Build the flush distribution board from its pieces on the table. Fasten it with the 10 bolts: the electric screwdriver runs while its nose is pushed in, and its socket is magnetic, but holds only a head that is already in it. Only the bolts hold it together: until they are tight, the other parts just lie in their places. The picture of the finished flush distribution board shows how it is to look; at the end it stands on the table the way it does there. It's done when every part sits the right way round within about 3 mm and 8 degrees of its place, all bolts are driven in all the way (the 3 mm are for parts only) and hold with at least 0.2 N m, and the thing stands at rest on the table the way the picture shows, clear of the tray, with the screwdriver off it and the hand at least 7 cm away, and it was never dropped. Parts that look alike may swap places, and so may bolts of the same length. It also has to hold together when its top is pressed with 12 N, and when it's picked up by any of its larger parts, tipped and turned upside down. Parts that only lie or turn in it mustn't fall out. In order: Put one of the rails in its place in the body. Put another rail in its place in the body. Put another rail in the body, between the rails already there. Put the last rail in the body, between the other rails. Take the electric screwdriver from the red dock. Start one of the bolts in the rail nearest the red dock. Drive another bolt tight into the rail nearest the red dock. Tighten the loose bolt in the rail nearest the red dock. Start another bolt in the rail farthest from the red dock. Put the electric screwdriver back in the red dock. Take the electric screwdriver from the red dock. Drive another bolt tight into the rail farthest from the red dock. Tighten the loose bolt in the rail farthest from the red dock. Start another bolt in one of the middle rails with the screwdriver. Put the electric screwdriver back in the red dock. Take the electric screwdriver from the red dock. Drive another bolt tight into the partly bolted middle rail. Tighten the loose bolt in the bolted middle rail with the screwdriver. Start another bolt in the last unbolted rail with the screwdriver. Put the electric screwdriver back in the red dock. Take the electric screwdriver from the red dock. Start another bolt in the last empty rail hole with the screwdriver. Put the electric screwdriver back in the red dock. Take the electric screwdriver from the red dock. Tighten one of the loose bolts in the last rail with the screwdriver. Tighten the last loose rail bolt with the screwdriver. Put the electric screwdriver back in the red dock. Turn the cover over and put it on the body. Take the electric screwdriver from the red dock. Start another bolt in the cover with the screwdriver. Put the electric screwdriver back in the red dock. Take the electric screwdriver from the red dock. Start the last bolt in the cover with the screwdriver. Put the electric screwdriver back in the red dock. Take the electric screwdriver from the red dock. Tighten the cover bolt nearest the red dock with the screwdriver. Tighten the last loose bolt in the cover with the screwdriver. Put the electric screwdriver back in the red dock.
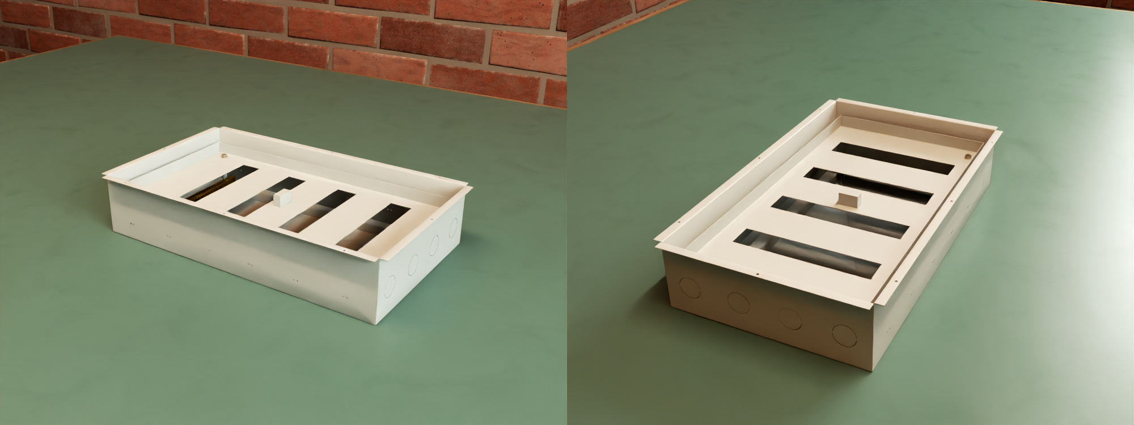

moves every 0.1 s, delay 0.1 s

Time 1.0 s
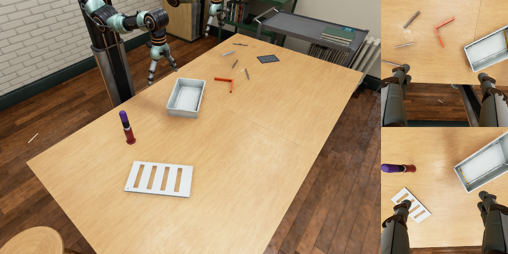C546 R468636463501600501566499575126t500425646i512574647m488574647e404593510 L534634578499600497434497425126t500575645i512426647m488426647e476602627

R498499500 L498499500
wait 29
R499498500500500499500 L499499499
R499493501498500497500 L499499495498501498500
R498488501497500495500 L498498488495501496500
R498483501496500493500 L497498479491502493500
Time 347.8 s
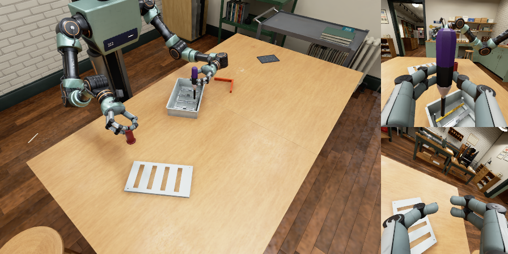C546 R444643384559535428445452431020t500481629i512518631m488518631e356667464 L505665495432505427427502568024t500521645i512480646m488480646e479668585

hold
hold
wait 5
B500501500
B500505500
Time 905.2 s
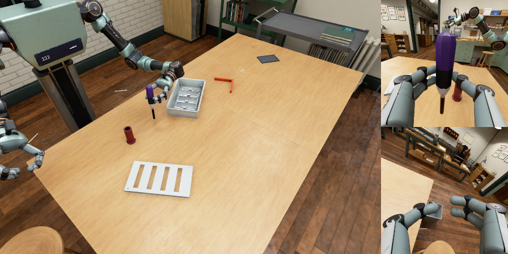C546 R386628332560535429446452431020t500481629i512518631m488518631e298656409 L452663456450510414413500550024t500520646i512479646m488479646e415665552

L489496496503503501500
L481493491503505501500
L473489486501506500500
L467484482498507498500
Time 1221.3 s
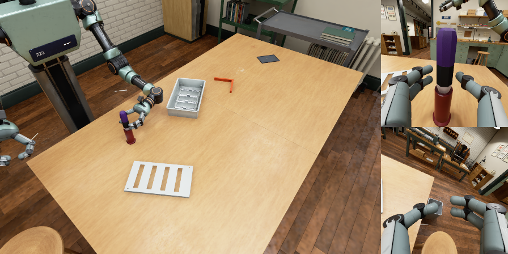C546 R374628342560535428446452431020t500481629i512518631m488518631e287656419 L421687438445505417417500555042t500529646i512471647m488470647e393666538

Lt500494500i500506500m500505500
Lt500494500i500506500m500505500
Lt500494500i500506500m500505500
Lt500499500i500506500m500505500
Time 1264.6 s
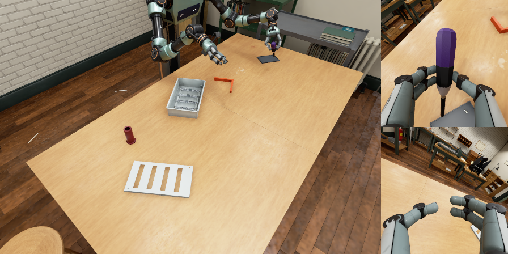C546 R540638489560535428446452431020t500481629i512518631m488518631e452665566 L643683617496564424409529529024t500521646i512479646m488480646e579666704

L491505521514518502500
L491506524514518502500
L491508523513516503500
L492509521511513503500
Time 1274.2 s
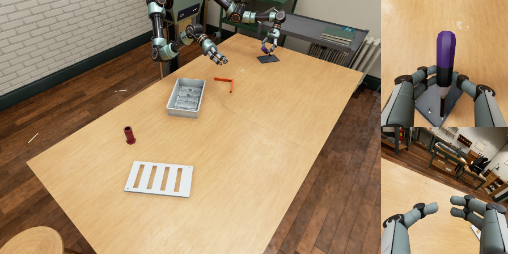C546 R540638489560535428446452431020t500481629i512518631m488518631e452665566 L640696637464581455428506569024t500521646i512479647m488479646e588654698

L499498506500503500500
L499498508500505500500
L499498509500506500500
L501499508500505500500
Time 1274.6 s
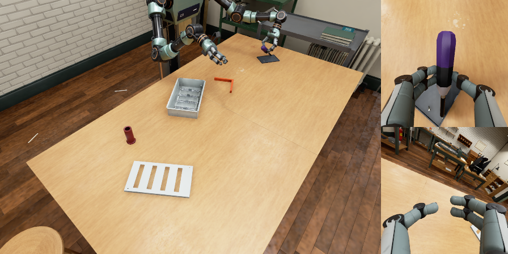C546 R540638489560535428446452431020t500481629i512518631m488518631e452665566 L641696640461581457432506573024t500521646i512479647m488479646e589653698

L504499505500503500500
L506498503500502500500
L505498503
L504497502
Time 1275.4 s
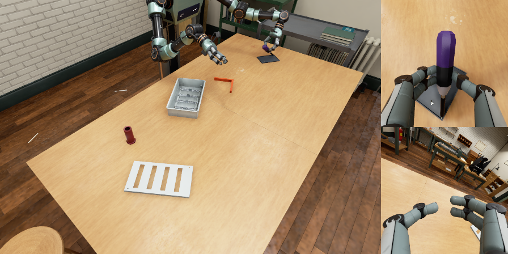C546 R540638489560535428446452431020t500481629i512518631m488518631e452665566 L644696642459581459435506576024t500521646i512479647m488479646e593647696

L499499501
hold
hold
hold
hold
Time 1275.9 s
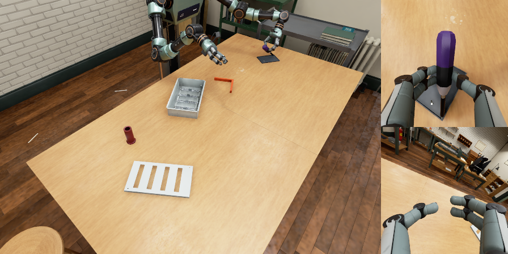C546 R540638489560535428446452431020t500481629i512518631m488518631e452665566 L644696642459581459435506576024t500521646i512479647m488479646e593647696

hold
hold
hold
hold
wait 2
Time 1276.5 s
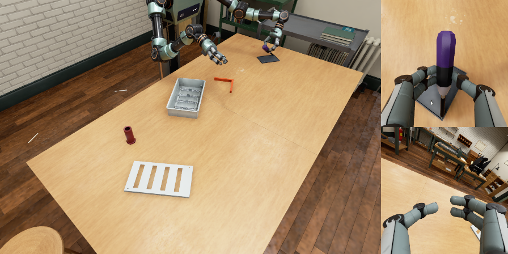C546 R540638489560535428446452431020t500481629i512518631m488518631e452665566 L644696642459581459435506576024t500521646i512479647m488479646e593647696

hold
hold
hold
hold
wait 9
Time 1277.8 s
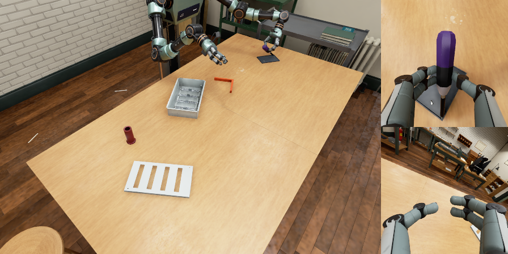C546 R540638489560535428446452431020t500481629i512518631m488518631e452665566 L644696642459581459435506576024t500521646i512479647m488479646e593647696

hold
hold
hold
hold
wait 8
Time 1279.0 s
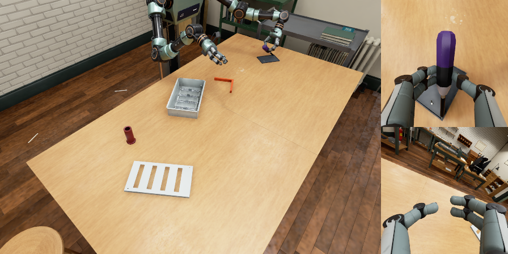C546 R540638489560535428446452431020t500481629i512518631m488518631e452665566 L644696642459581459435506576024t500521646i512479647m488479646e593647696

L499498501500500499500
L498499501501500498500
L497500500502500498500
L496502499502500497500
L496502498502499495500
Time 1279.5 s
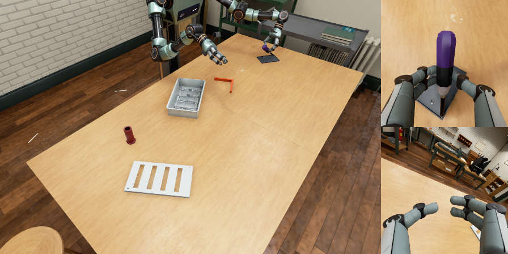C546 R540638489560535428446452431020t500481629i512518631m488518631e452665566 L644697642461583460435506576024t500521646i512479647m488479646e592648696

L495503499501497492500
L495504500498495490500
L495504501495494489500
L495502501492493489500
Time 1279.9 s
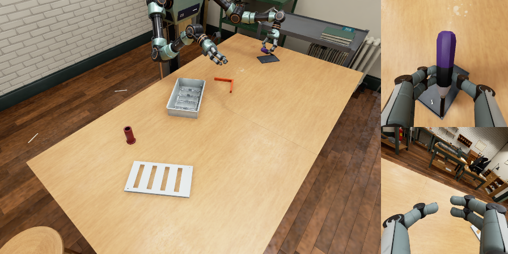C546 R540638489560535428446452431020t500481629i512518631m488518631e452665566 L642699641472587459433513573024t500521646i512479647m488479646e587657700

L496501502491492490500
L497500502490493491500
L497499502489493491500
L497499502489493492500
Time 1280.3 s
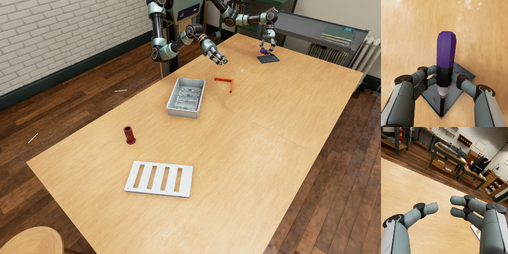C546 R540638489560535428446452431020t500481629i512518631m488518631e452665566 L641701641491584446429532563024t500521646i512479647m488479646e579667713

L497499502490493492500
L497499502490493492500
L497499502489493492500
L497500502489493491500
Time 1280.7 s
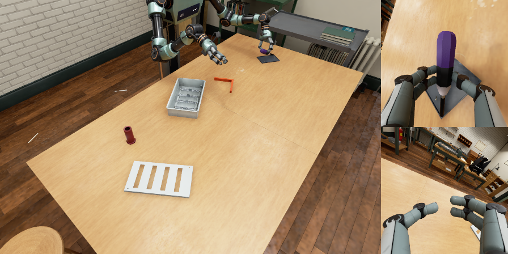C546 R540638489560535428446452431020t500481629i512518631m488518631e452665566 L641701641507575434428550549024t500521646i512479647m488479646e573671726

L498500502489493491500
L498500501489493491500
L497500501490493492500
L497500501490493492500
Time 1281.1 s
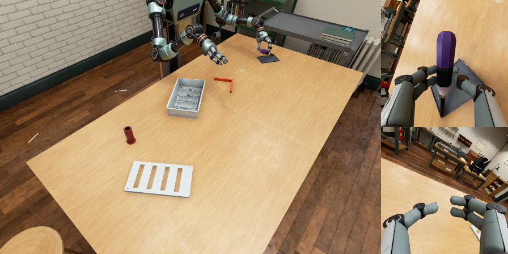C546 R540638489560535428446452431020t500481629i512518631m488518631e452665566 L641701641524561424431566531024t500521646i512479647m488479646e565674736

L497500501489493491500
L497500501489493491500t500476489
L497500501489493491500
L498500501490493492500
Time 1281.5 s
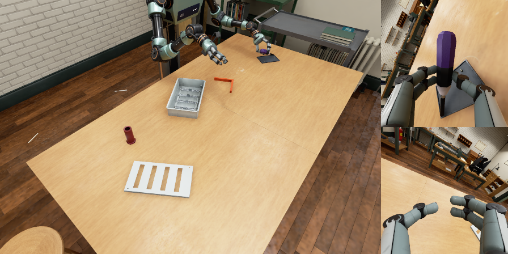C546 R540638489560535428446452431020t500481629i512518631m488518631e452665566 L640701641539544419438578513024t500521646i512480647m488479646e557677741

L498500501491494493500
L498500501493495494500
hold
hold
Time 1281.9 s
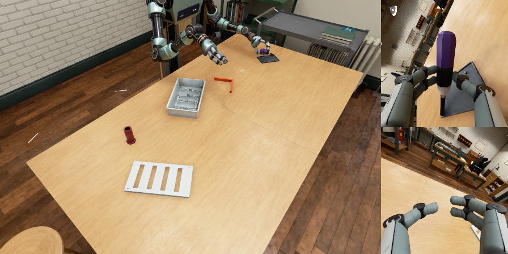C546 R540638489560535428446452431020t500481629i512518631m488518631e452665566 L640702641550529419446584497024t500521646i512479647m488479646e550680741

hold
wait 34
L499498500
L499497499
L497496497
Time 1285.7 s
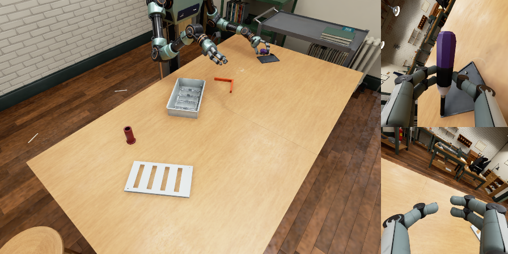C546 R540638489560535428446452431020t500481629i512518631m488518631e452665566 L640702641551528419447584496024t500521646i512480647m488479646e550680741

L496495495
L494494493
L491493489500499500500
L491493488
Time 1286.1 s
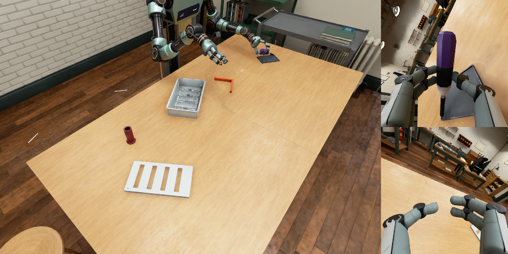C546 R540638489560535428446452431020t500481629i512518631m488518631e452665566 L639700639551528419447585496024t500521646i512480647m488479646e549681739

L493493491
L495494495
hold
hold
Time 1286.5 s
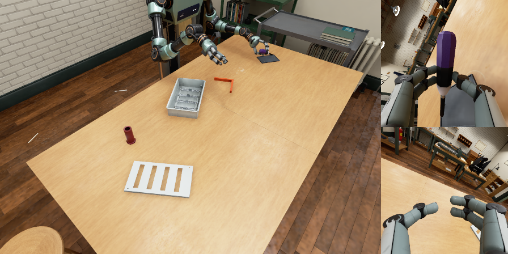C546 R540638489560535428446452431020t500481629i512518631m488518631e452665566 L636698635552529419447584496024t500521646i512480647m488479646e546683736

hold
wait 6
L499498500
hold
hold
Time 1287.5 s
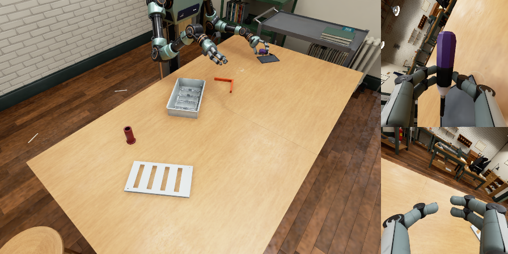C546 R540638489560535428446452431020t500481629i512518631m488518631e452665566 L636698635552529419447584496024t500521646i512480647m488479646e546683735

hold
hold
hold
hold
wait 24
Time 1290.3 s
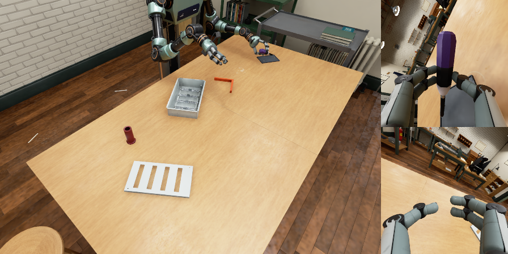C546 R540638489560535428446452431020t500481629i512518631m488518631e452665566 L636698635552529419446584496024t500521646i512480647m488479646e546683735

hold
hold
hold
hold
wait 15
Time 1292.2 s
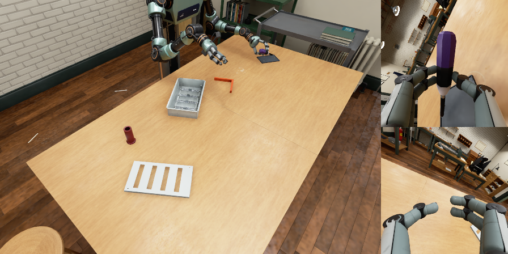C546 R540638489560535428446452431020t500481629i512518631m488518631e452665566 L636698635552529419446584496024t500521646i512480647m488479646e546683735

hold
hold
hold
hold
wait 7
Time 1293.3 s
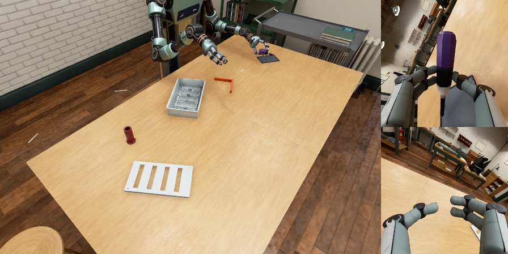C546 R540638489560535428446452431020t500481629i512518631m488518631e452665566 L636698635552529419446584496024t500521646i512480647m488479646e546683735

hold
hold
hold
hold
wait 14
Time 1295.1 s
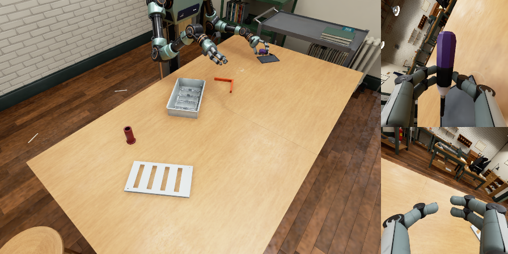C546 R540638489560535428446452431020t500481629i512518631m488518631e452665566 L636698635552529419447584496024t500521646i512480647m488479646e546683735

hold
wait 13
L500496500
L501493499
L501488499499500499500
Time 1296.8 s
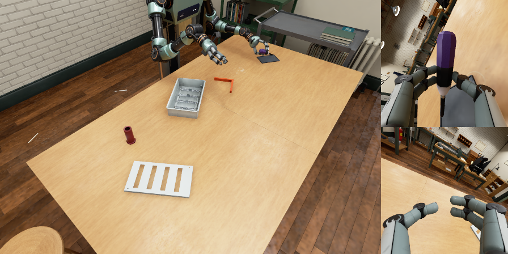C546 R540638489560535428446452431020t500481629i512518631m488518631e452665566 L636698634552529419446584496024t500521646i512480647m488479646e546683735

L501483499500500498500
L500481500
L498482502
L497487503500500501500
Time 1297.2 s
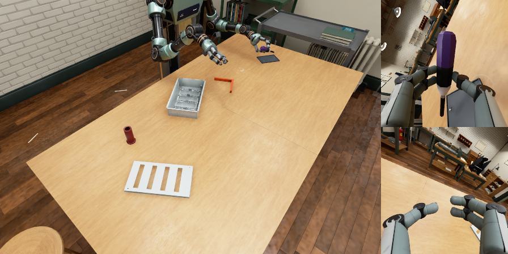C546 R540638489560535428446452431020t500481629i512518631m488518631e452665566 L637692634552528419448585496024t500521646i512480647m488479646e548682736

L497491503
L498495502
hold
hold
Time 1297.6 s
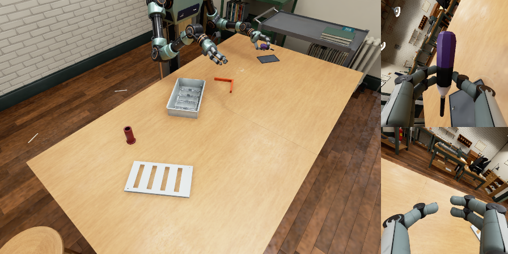C546 R540638489560535428446452431020t500481629i512518631m488518631e452665566 L636689635552529419447585496024t500521646i512480647m488479646e549681738

L499498501
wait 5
B500499500
B498494500
B496487500
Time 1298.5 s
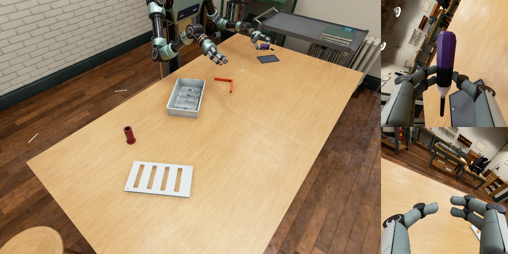C546 R540638489560535428446452431020t500481629i512518631m488518631e452665566 L636689635552529419447585496024t500521646i512480647m488479646e549681738

B493480500
B491473500
B490467500
B488460500
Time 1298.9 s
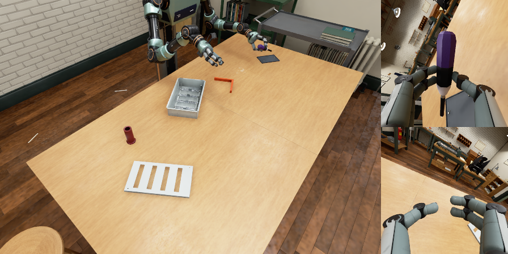C546 R533638485560535428446452431020t500481629i512518631m488518631e445665562 L629689630551528419447585496024t500521646i512480647m488479646e542681734

B486455500
B484450500
B482445500
B481441500
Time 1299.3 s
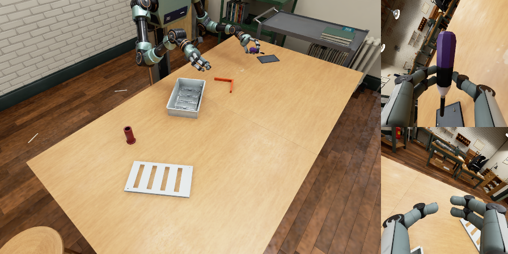C546 R515638474560535428446452431020t500481629i512518631m488518631e428665551 L612689620551529419447585496024t500521646i512480647m488479646e525681723

B481439501
B480435501
B479432500
B479433500
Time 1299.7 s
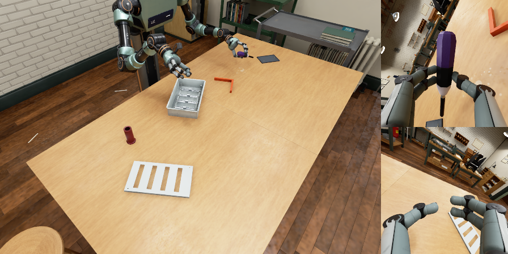C546 R491638460560535428446452431020t500481629i512518631m488518631e404665536 L587689605552529419447585496024t500521646i512480647m488479646e500681708

B479434500
B478433500
B479435500
B480437500
